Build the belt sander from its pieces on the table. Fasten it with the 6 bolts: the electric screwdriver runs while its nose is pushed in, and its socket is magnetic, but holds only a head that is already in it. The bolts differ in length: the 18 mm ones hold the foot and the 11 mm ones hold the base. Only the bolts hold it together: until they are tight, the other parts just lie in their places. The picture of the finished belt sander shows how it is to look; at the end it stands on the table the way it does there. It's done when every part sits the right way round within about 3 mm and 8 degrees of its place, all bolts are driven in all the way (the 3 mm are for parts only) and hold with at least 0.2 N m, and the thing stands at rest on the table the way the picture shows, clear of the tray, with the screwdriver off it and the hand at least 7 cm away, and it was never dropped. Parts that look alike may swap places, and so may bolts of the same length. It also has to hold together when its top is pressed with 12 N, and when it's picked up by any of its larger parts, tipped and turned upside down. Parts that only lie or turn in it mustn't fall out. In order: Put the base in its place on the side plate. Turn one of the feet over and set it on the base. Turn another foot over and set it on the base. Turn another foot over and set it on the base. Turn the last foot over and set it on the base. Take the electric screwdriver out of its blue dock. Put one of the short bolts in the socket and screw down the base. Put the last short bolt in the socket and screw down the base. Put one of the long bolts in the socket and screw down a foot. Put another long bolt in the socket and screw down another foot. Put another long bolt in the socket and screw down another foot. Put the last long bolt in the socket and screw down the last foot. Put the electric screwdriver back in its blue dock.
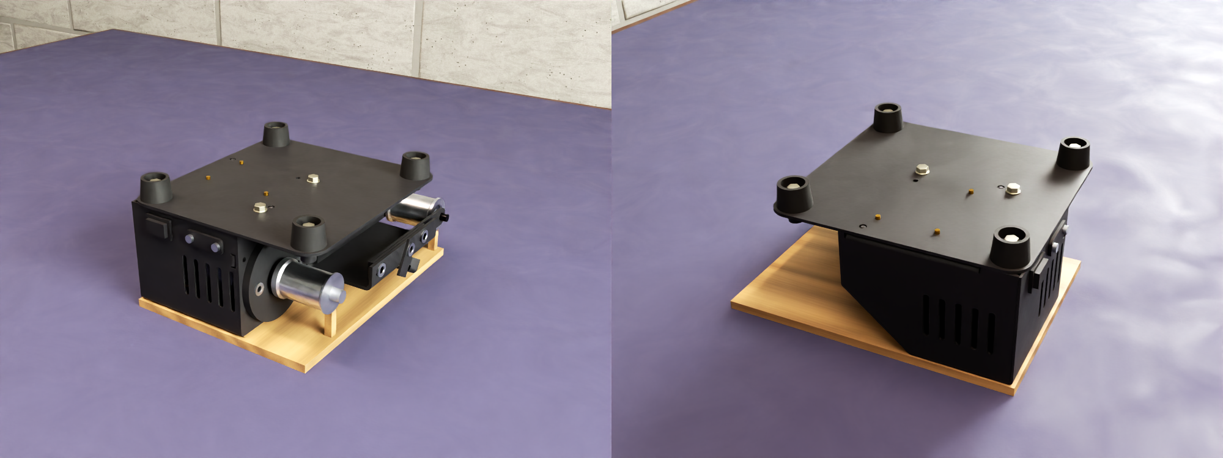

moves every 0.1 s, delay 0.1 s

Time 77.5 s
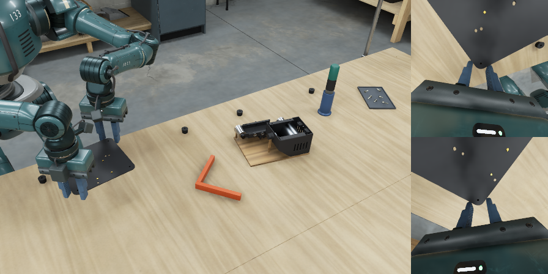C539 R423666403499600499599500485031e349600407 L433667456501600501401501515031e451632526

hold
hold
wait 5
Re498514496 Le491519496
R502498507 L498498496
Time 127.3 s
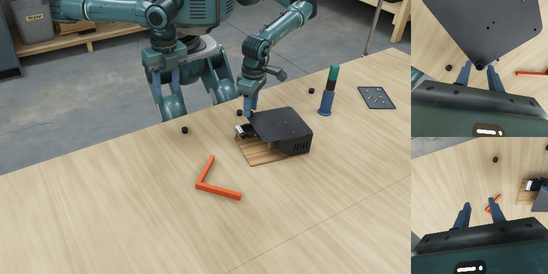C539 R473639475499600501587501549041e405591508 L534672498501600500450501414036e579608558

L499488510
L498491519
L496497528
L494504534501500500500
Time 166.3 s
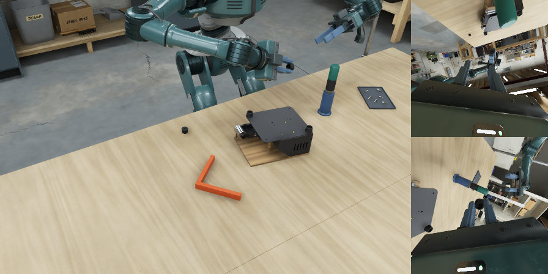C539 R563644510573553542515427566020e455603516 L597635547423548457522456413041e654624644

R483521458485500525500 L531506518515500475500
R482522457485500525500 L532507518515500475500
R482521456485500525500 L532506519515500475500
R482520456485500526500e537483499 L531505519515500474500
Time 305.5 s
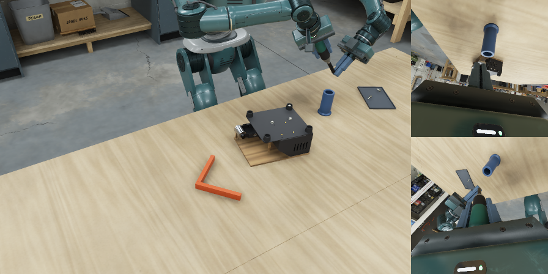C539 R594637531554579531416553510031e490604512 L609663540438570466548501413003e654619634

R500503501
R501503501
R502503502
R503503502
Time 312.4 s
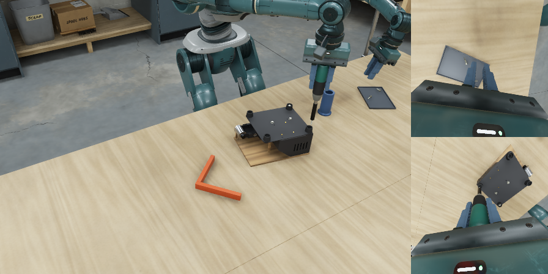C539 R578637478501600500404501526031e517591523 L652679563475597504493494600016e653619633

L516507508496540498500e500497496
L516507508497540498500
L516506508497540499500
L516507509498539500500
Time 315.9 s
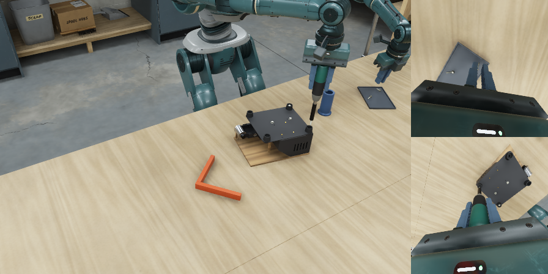C539 R577639479500600500404500526031e517592522 L667690570491598519593501536008e653620631

R498508501 L500512500
R500507500 L500512500
R500505500 L500511501
R499504500 L500508501
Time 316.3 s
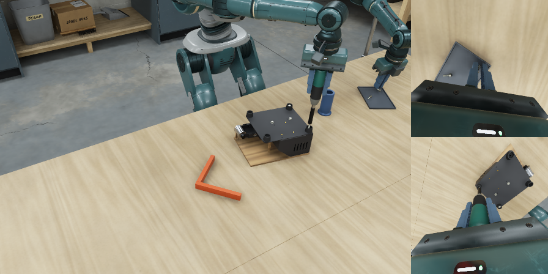C539 R577642479500600500404500526031e515593521 L667695570491598519593502536008e652623630

R499503500 L500506500
R499504500500500501500 L500504499
L500503500
hold
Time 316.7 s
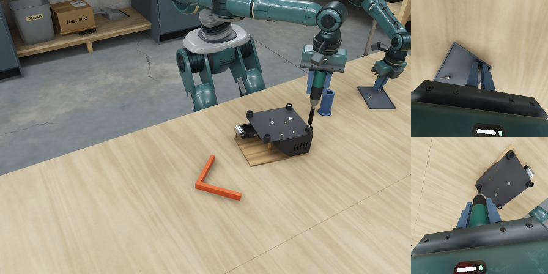C539 R577642479500600499404500526031e515593521 L667696570491598519593501536008e652623630

hold
L501501500500501500492
hold
L499502499500500500500
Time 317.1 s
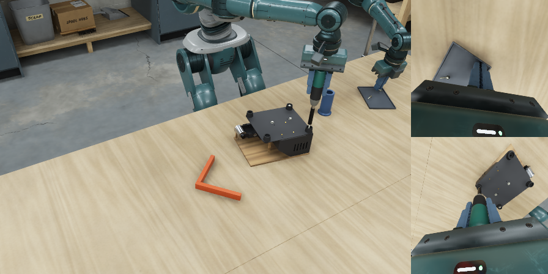C539 R577642479500600499404500526031e515593521 L667696570491598519593501536003e652623630

hold
hold
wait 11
R498505499
R498506499
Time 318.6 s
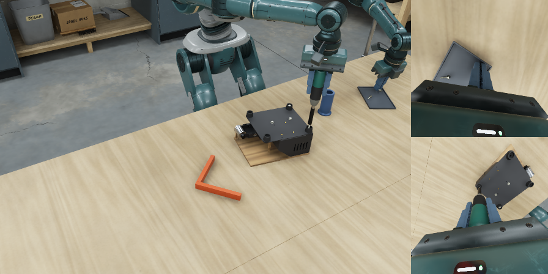C539 R577642479500600499404501526031e515594521 L667696570492598518593501536003e652623630

R499506499
R500506499
R500504500
R500501501
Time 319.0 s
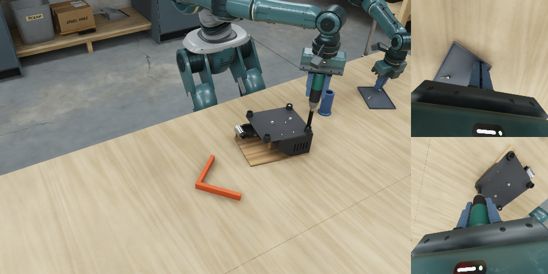C539 R577644479499600500404500526031e515595521 L667696570492598519593501536003e652623630

R499503501
R499506500
R499507500
R500506499
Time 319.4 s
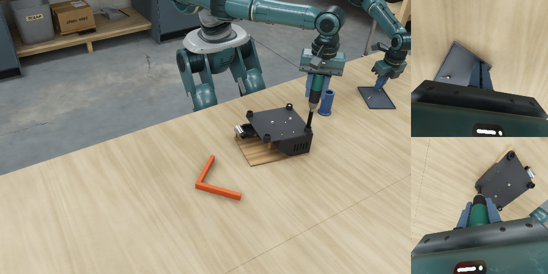C539 R576645479500600499404500526031e514595520 L667696570492598518593501536003e652623630

R500506499
R501507499
hold
R502507500
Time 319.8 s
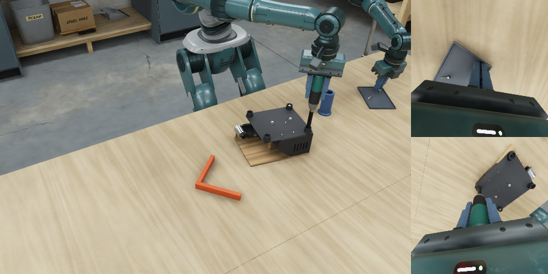C539 R576645479500600499404500527031e515595521 L667696570492598518593501536003e652623630

hold
R501507500
R500507501
R500508502
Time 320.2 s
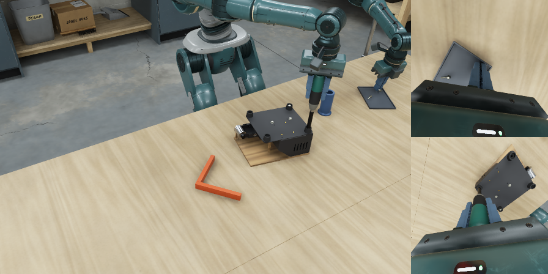C539 R576645479499600499404499527031e515595521 L667696570492598518593501536003e652623630

R500508501
R500508499
hold
hold
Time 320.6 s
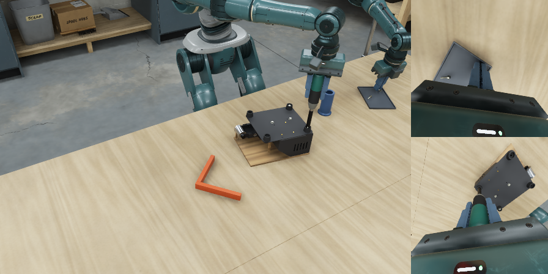C539 R576645479500600499404500526031e514595520 L667696570492598518593501536003e652623630

R501506499
R501507499
hold
R500508500
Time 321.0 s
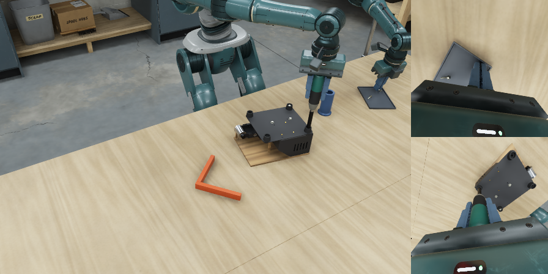C539 R576646479500600499404500527031e515595521 L667696570492598519593501536003e652623630

hold
hold
hold
hold
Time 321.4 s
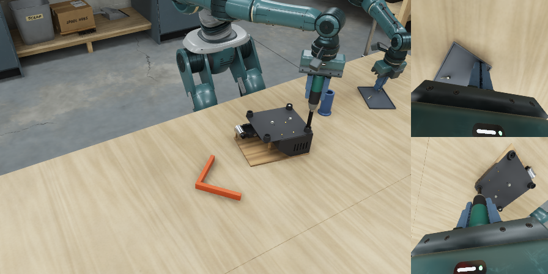C539 R576646479500600499404500526031e514595520 L667696570492598518593501536003e652623630

hold
hold
hold
hold
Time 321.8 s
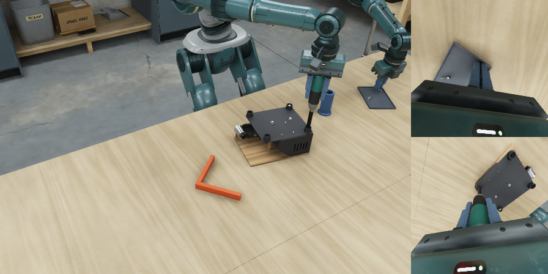C539 R576646479500600499404500526031e514595520 L667696570492598518593501536003e652623630

hold
hold
hold
hold
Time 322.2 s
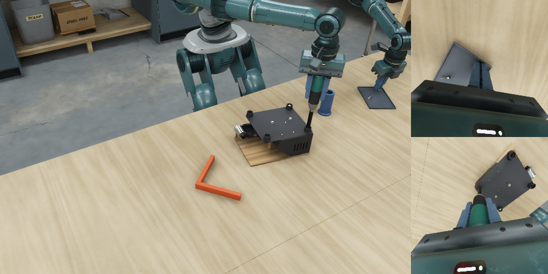C539 R576646479500600499404500526031e514595520 L667696570492598518593501536003e652623630

hold
hold
hold
hold
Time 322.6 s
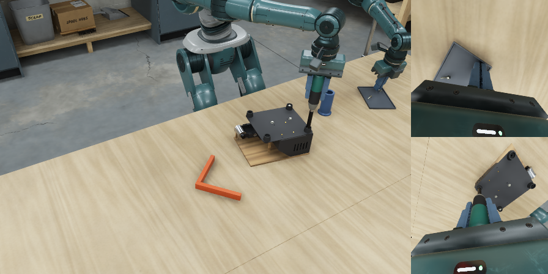C539 R576646479500600499404500526031e514595520 L667696570492598518593501536003e652623630

hold
hold
hold
hold
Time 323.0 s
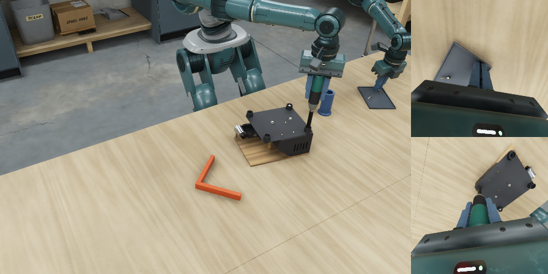C539 R576646479500600499404500526031e514595520 L667696570492598518593501536003e652623630

hold
hold
hold
hold
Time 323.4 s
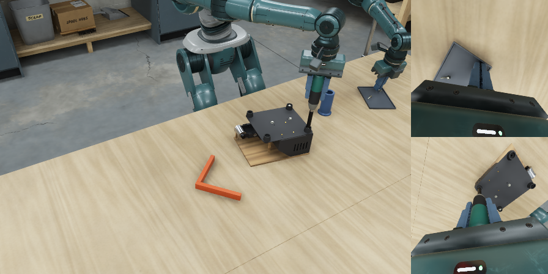C539 R576646479500600499404500526031e514595520 L667696570492598518593501536003e652623630

hold
hold
R500509500
hold
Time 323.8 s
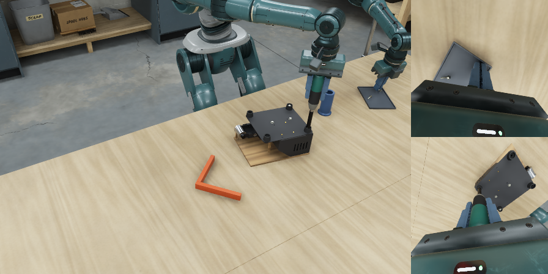C539 R576646479500600499404500526031e514595520 L667696570492598518593501536003e652623630

R500508499
hold
R500508499
hold
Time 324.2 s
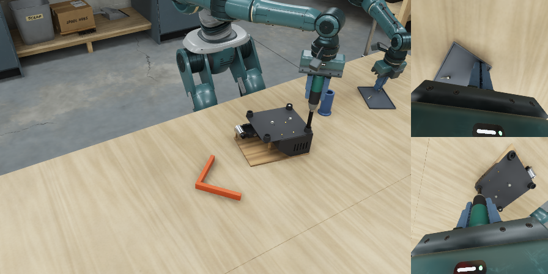C539 R576646479500600499404500526031e514595520 L667696570492598519593501536003e652623630

hold
hold
Re498513497
hold
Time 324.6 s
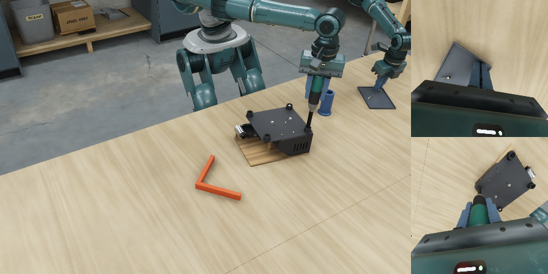C539 R576646479500600499404500526031e514597520 L667696570492598518593501536003e652623629

hold
hold
hold
hold
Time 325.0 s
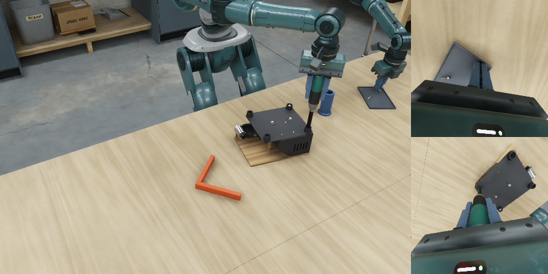C539 R576646479500600499404500526031e514598520 L667696570492598519593501536003e651622629

hold
hold
hold
hold
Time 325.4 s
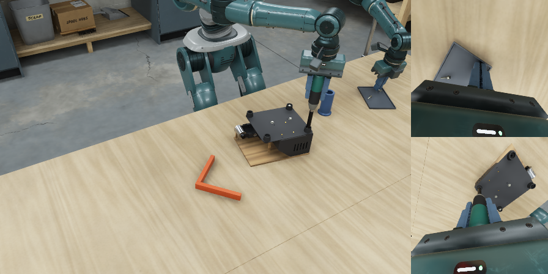C539 R576646479500600499404500526031e514598520 L667696570492598519593501536003e651622629

hold
hold
hold
hold
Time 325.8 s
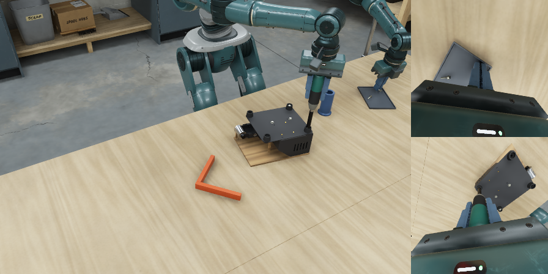C539 R576646479500600499404500526031e514598520 L667696570492598519593501536003e651622629

hold
R500509500
hold
R500508499
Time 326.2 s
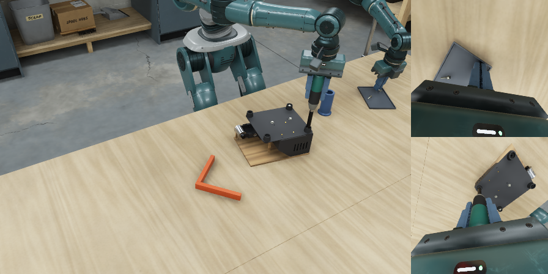C539 R576646479500600499404500526031e514598520 L667696570492598519593501536003e651622629

hold
R500508499
hold
hold
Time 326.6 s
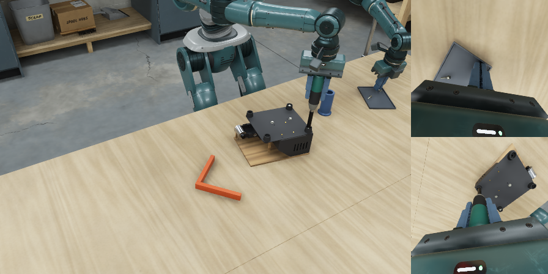C539 R577646479500600499404501526031e514598520 L667696570492598519593501536003e651622629

R499508500
hold
hold
R499508499
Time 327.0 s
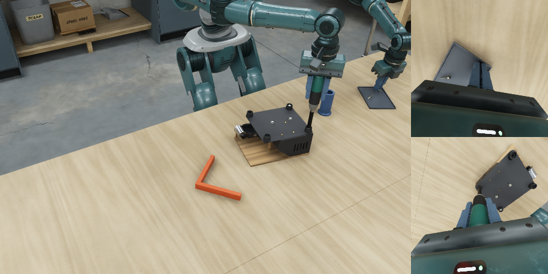C539 R577646479500600499404501526031e514598520 L667696570492598519593501536003e651622629

hold
R499508500
hold
R499508500
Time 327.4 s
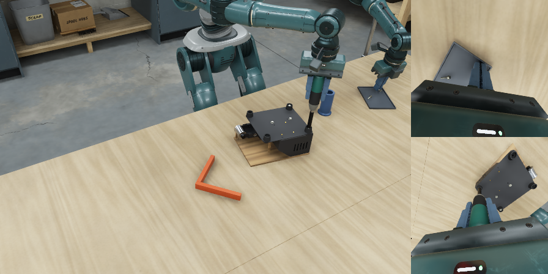C539 R577646479500600499404501526031e514598520 L667696570492598519593501536003e651622629

hold
R499509500
hold
R499508499
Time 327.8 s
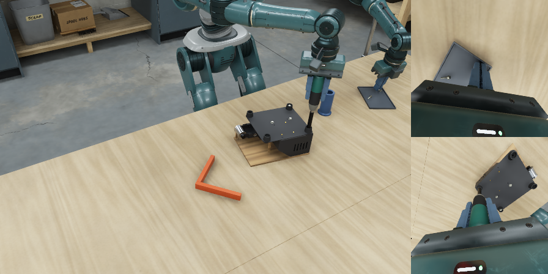C539 R577646479501600499404501526031e514598520 L667696570492598519593501536003e651622629

hold
R499508500
hold
hold
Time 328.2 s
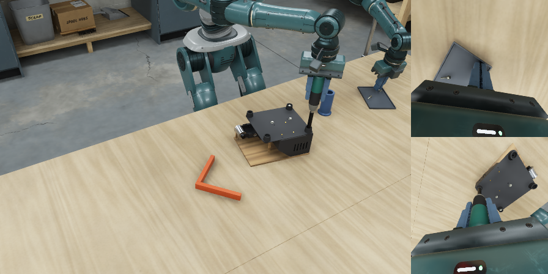C539 R577646479500600499404501526031e514598520 L667696570492598519593501536003e651622629

hold
hold
hold
hold
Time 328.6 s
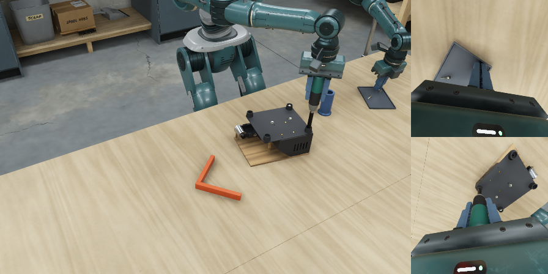C539 R577647479500600499404501526031e514598520 L667696570492598519593501536003e651622629

hold
hold
hold
hold
